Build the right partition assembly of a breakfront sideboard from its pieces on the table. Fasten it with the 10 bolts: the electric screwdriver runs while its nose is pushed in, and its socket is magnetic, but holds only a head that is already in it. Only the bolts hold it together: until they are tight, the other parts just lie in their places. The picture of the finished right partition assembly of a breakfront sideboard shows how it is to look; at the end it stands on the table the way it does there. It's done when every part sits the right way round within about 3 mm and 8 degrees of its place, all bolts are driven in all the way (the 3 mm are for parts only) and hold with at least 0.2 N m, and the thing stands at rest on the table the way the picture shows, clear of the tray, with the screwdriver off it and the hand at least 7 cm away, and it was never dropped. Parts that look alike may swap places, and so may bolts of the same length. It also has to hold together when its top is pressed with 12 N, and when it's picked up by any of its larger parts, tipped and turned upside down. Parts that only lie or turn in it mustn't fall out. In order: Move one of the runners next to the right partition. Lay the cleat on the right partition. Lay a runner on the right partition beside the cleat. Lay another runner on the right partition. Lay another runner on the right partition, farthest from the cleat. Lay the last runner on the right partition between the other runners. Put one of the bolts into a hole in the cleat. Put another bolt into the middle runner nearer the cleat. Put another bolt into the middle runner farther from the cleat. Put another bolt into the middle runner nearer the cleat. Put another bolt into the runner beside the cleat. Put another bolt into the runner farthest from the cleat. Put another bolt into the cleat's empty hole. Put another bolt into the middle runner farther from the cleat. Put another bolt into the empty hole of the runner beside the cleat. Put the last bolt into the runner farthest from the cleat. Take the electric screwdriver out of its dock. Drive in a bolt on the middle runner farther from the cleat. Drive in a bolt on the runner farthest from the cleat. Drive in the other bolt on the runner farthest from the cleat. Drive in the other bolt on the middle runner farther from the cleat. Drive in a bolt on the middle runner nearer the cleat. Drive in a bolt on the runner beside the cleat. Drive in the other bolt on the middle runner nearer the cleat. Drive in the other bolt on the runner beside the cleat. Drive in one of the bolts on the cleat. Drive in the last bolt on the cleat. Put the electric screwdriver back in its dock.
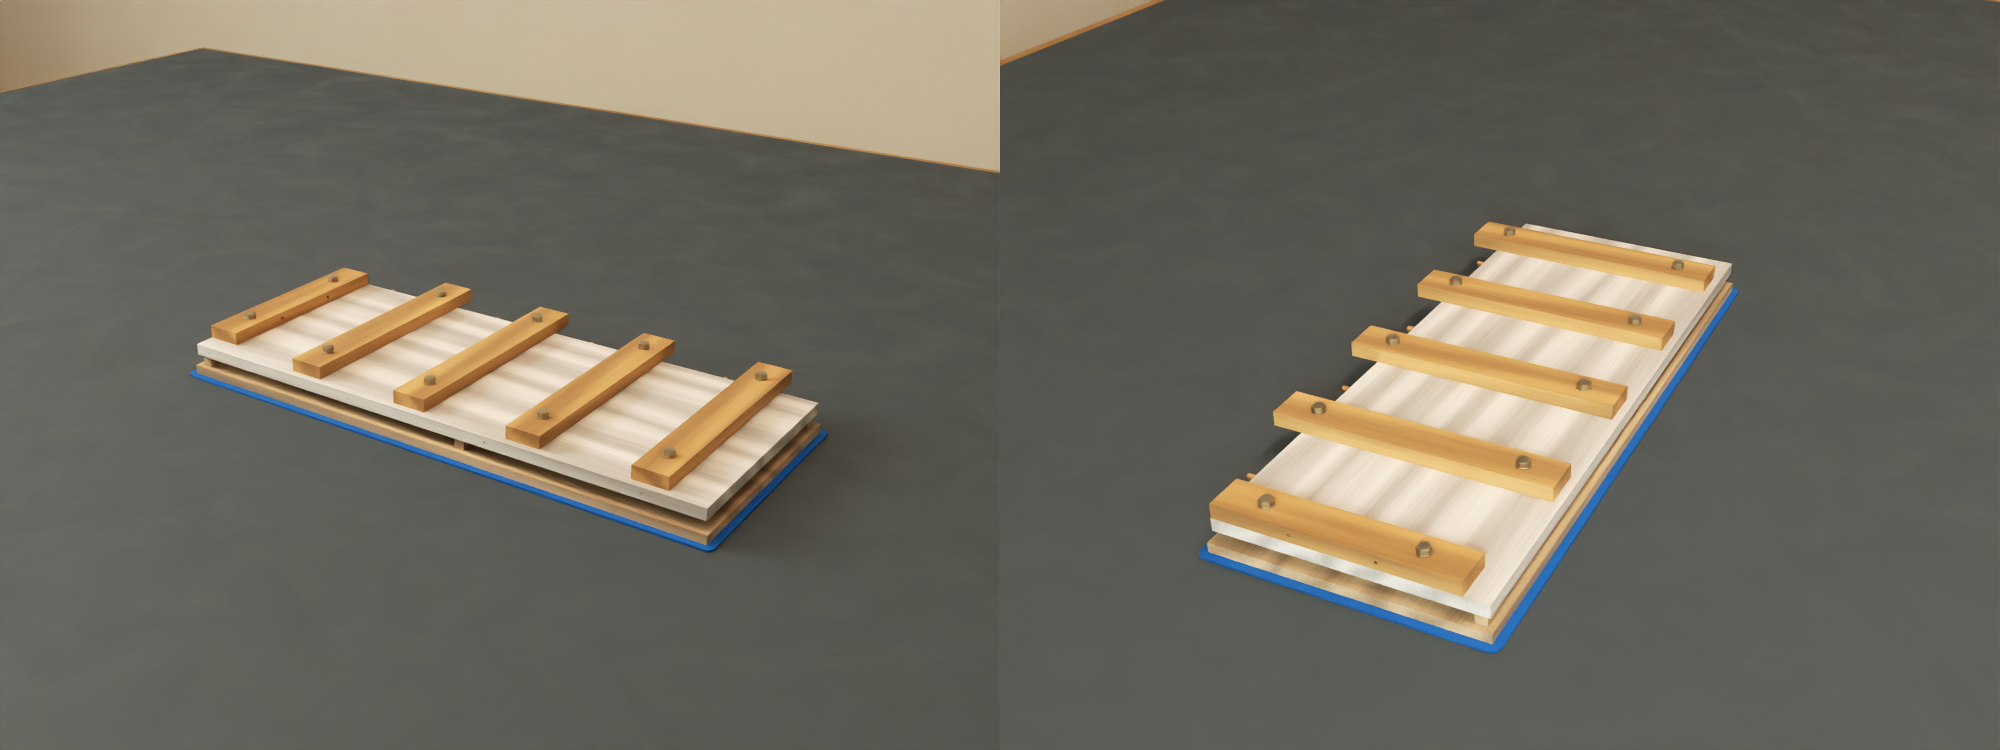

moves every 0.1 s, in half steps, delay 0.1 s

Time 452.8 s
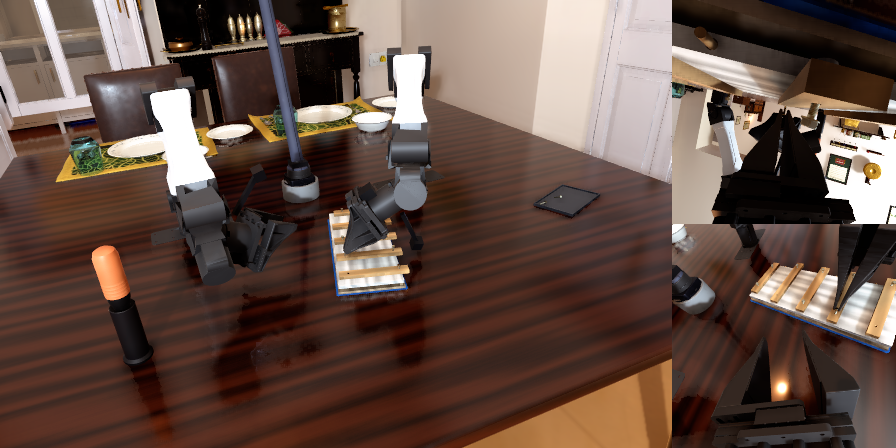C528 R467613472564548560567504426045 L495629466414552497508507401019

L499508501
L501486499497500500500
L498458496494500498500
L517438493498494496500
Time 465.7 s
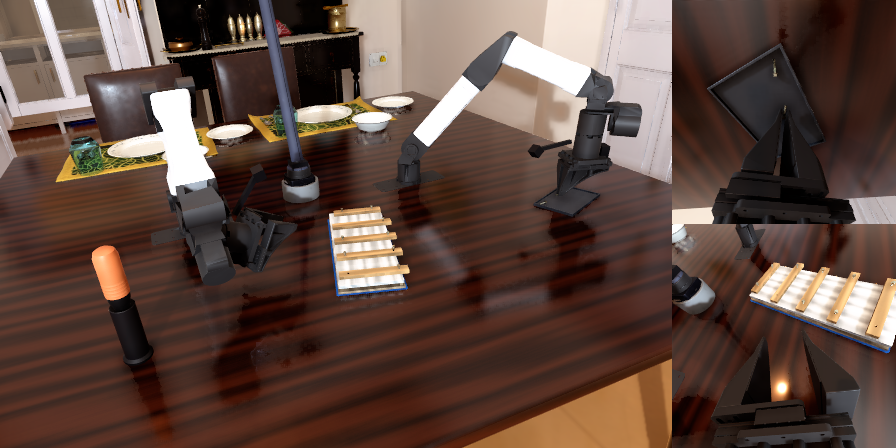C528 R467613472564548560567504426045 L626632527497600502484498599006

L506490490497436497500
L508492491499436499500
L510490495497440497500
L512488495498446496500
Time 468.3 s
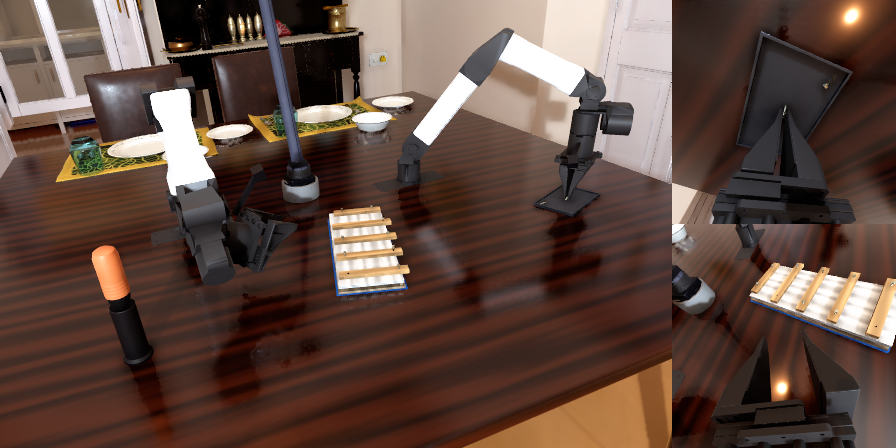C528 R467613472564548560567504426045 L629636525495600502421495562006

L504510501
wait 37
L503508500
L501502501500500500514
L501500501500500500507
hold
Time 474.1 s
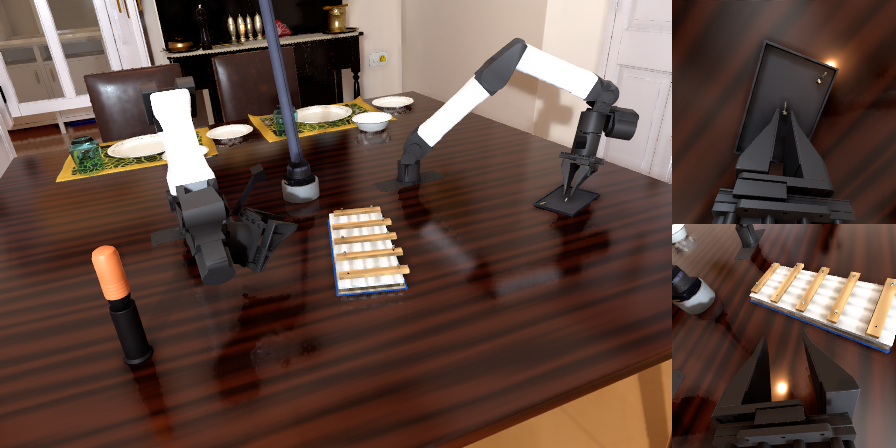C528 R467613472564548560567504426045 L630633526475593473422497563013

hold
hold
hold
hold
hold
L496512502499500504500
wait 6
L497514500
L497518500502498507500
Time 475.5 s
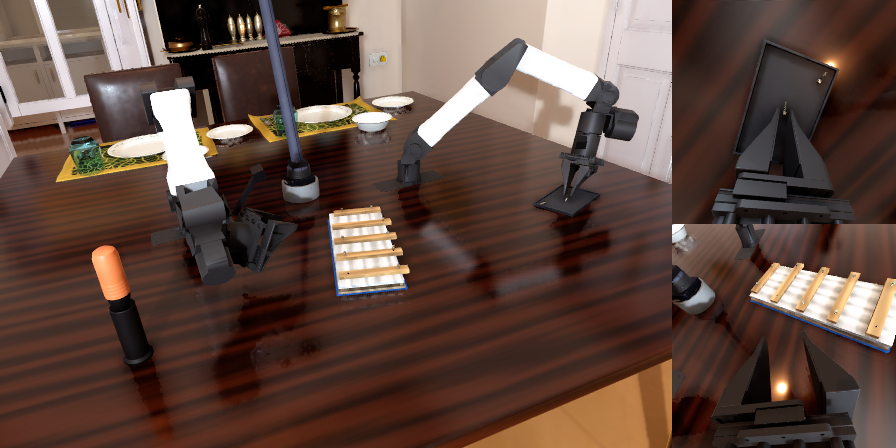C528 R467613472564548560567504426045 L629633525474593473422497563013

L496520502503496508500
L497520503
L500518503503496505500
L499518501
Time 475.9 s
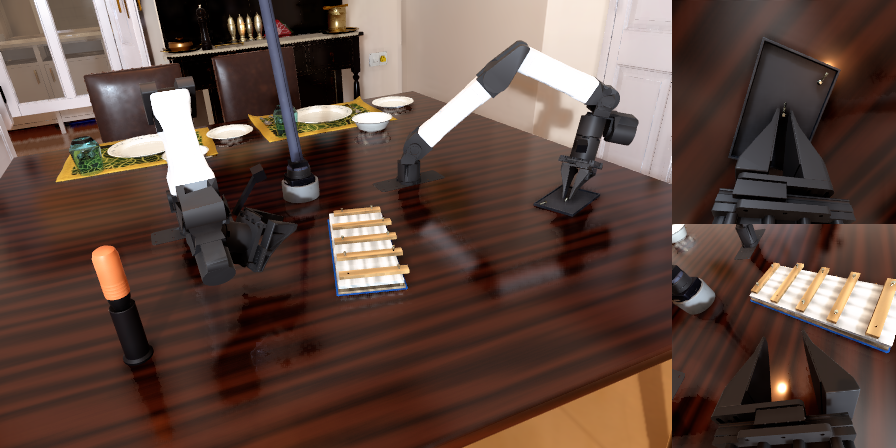C528 R467613472564548560567504426045 L629635525472592473422494562013

L499520504
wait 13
L497520503503500503487
hold
hold
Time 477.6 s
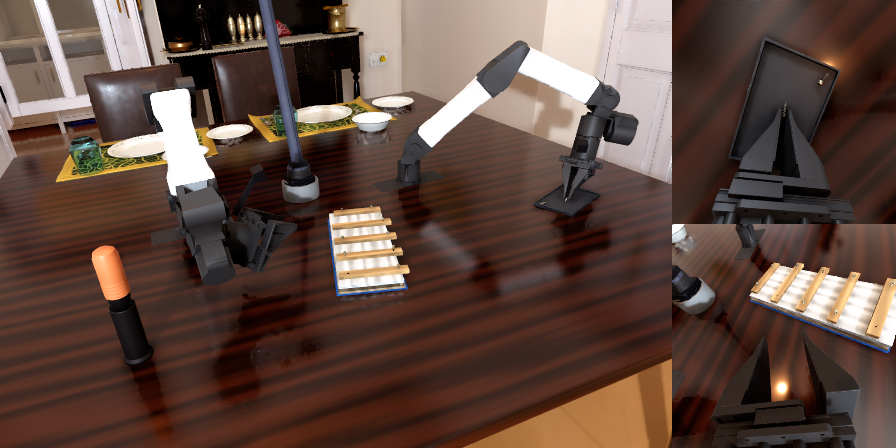C528 R467613472564548560567504426045 L629635525472592473422494562006

L498520506503498505500
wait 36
L499500499501500501500
L501468493499500499500
L501444493500500494500
L494432492504504490500
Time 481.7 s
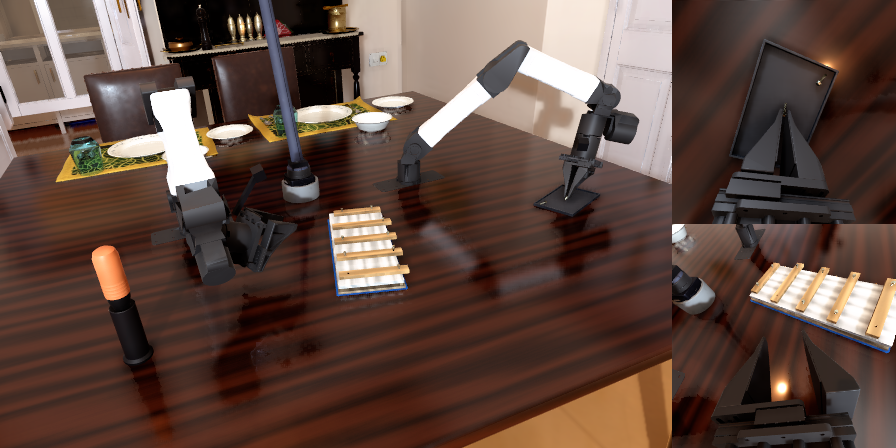C528 R467613472564548560567504426045 L629632525471592473422494562006

L472432483507514483500
L447438472508524475500
L420446467510532471500
L408456472511534470500
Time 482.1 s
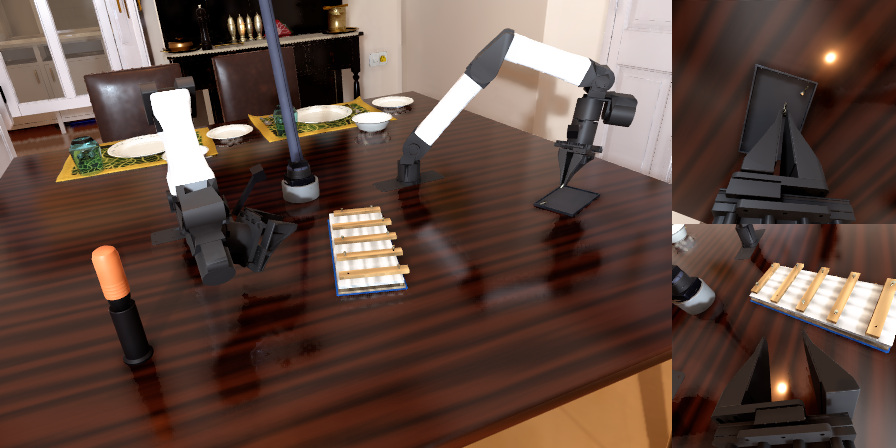C528 R467613472564548560567504426045 L620622520481596481430500572006

L399468475514538467500
L396480475514540467500
L393490473515544465500
L398498471513548464500
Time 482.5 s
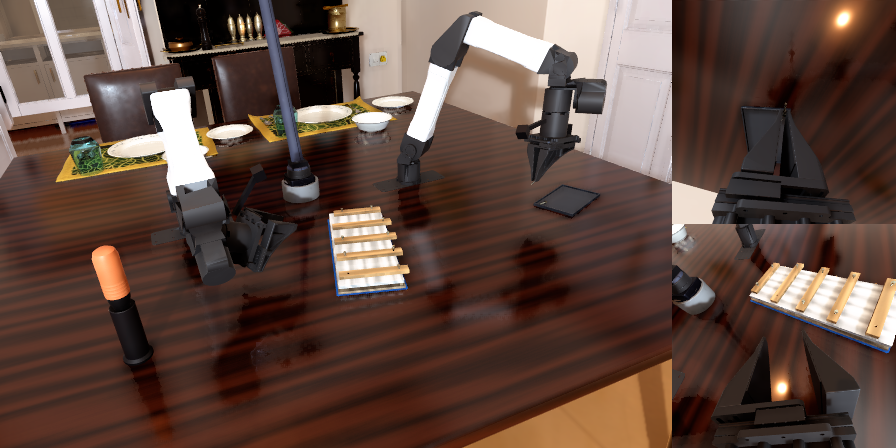C528 R467613472564548560567504426045 L599618514498600493453505588006

L399502472510550461500
L399506472509552460500
L400508471506552460500
L405510469503552460500
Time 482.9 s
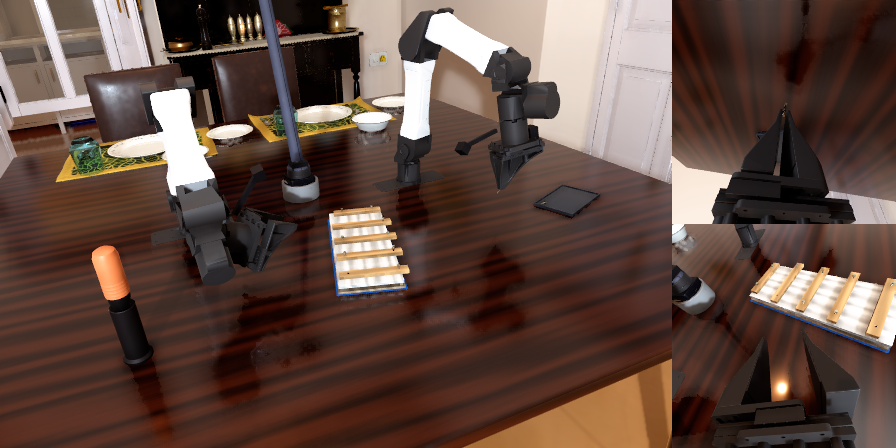C528 R467613472564548560567504426045 L579619507521598495488507599006

L405508469500550460500
L403506471498548460500
L401506474492548461500
L396504475489550464500
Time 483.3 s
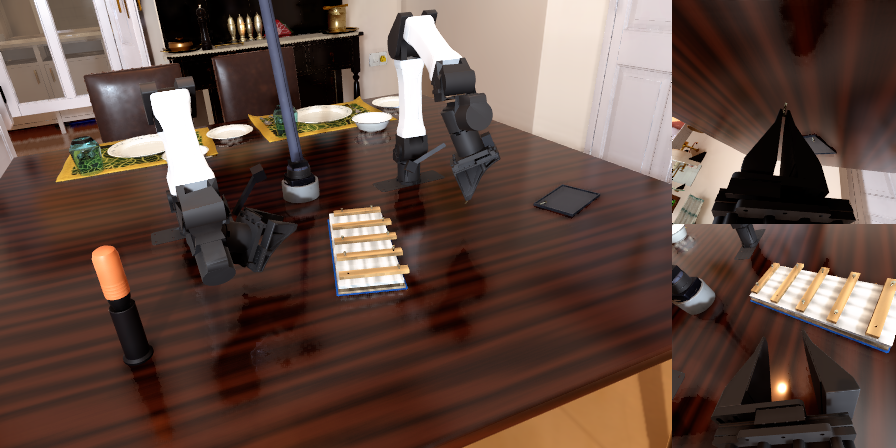C528 R467613472564548560567504426045 L560622501542589483525507597006

L392502477488550465500
L392500477484548467500
L391502481484546470500
L391504487487544472500
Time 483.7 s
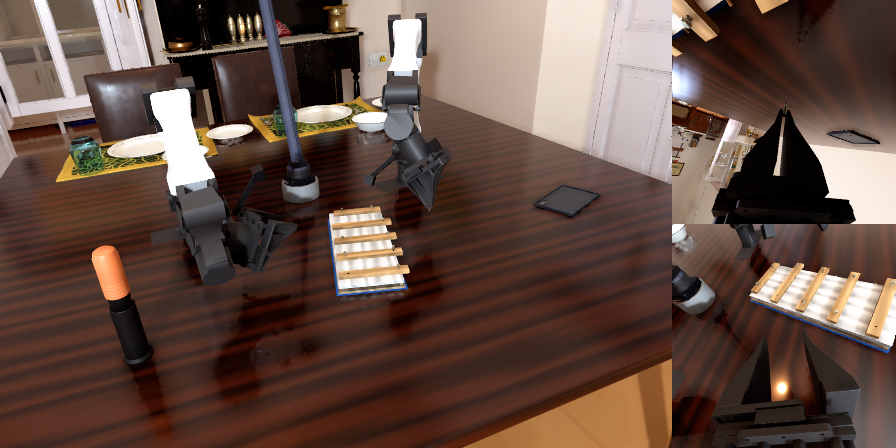C528 R467613472564548560567504426045 L538622496550577459558505581006

L386502487487542475500
L380500488484540478500
L382494492483538483500
L386490496482534487500
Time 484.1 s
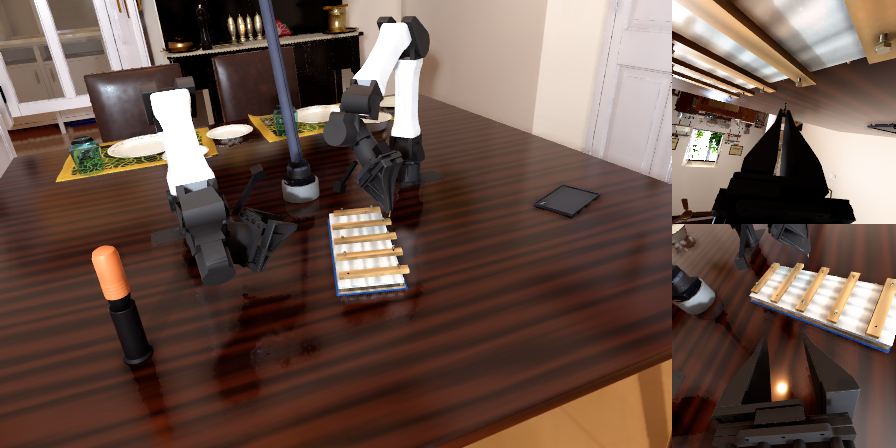C528 R467613472564548560567504426045 L515622495545565439579501561006

L394490502481532488500
L406494510482528490500
L423502515487522491500
L441516515491516492500
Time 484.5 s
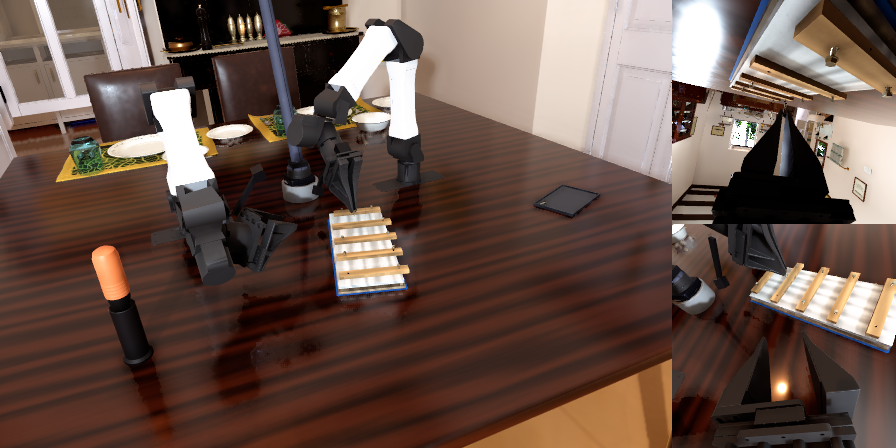C528 R467613472564548560567504426045 L498622497536556425590500544006

L463524512494510495500
L479526506496506499500
L493524502
hold
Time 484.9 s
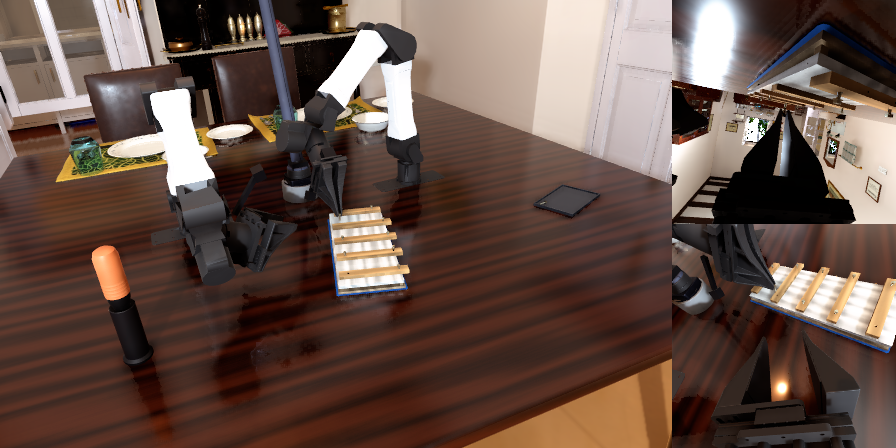C528 R467613472564548560567504426045 L493626499533554422592500539006

hold
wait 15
L501508501497500497500
L501508501497498497500
L500508500497496497500
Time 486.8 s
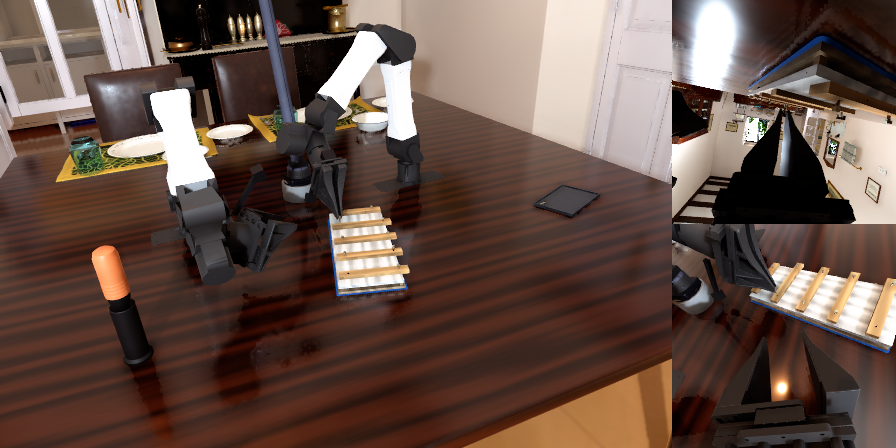C528 R467613472564548560567504426045 L493626499533553422592500539006

L500510500496494499500
L500510500
L499508499497498497500
L500508500
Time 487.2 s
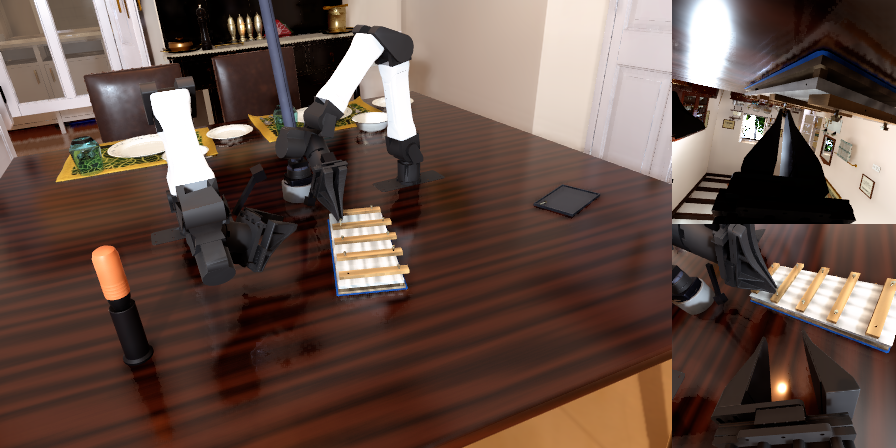C528 R467613472564548560567504426045 L493628499535552422591501542006

hold
L499510501
hold
hold
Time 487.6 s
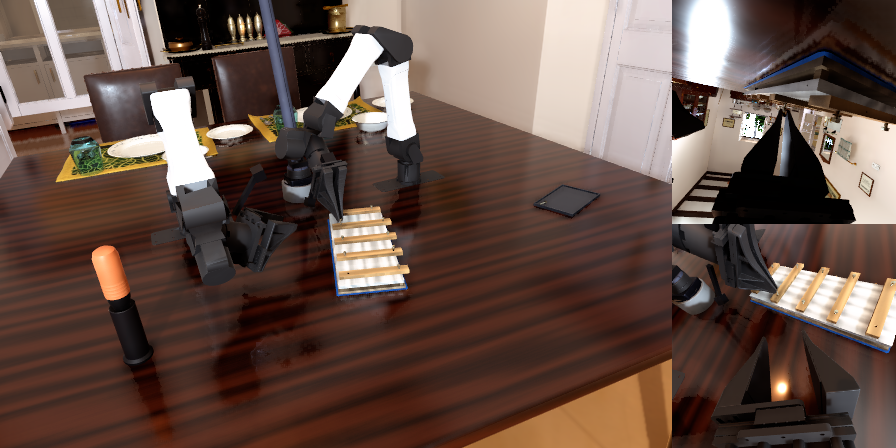C528 R467613472564548560567504426045 L493628498536551422591501542006

hold
hold
hold
hold
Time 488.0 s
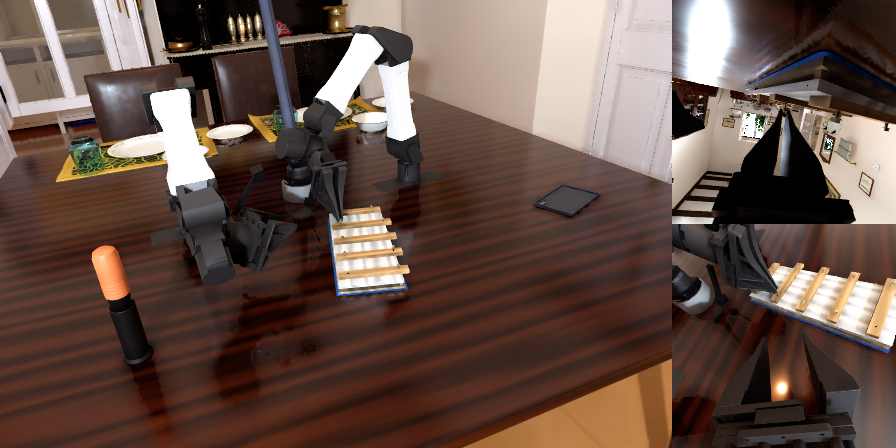C528 R467613472564548560567504426045 L493628498536551422591501542006

hold
hold
hold
hold
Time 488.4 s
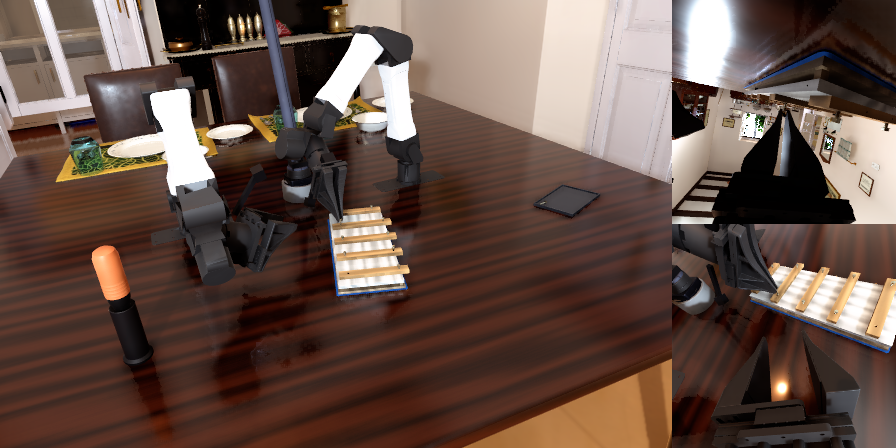C528 R467613472564548560567504426045 L493628498536551422591501542006

hold
hold
hold
hold
hold
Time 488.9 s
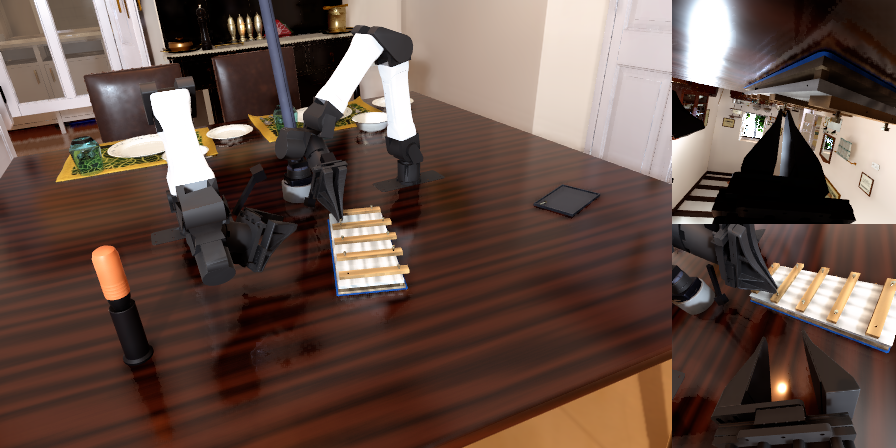C528 R467613472564548560567504426045 L493628498536551422591501542006

hold
hold
hold
L499508501501500499500
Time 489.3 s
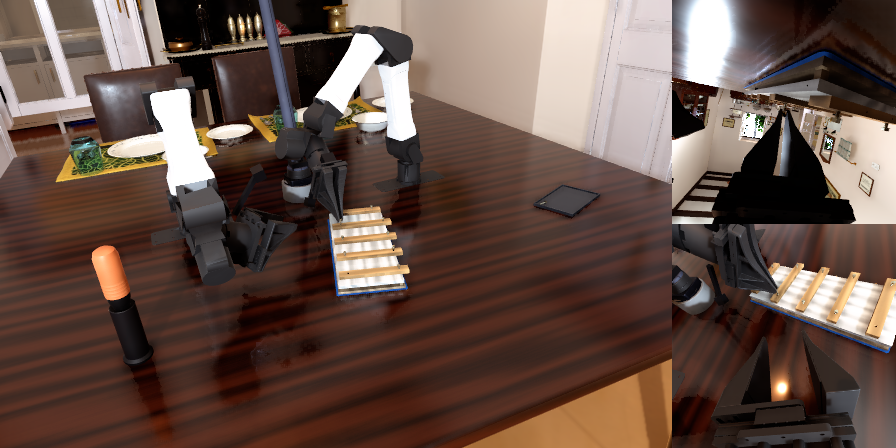C528 R467613472564548560567504426045 L493628498536551422591501542006

L495506503503502500500
L490504505503504503500
L489504506
L489506506
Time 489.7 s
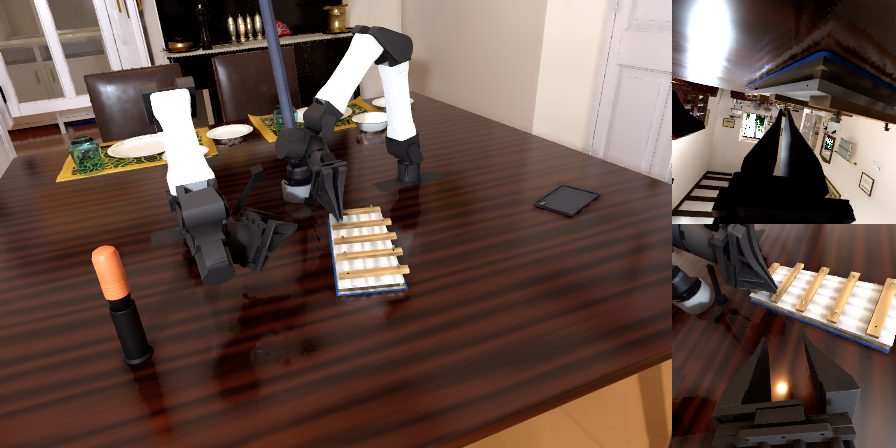C528 R467613472564548560567504426045 L493627499536551422591501542006

L491510508504504501500
L493514507506502500500
L495514506
hold
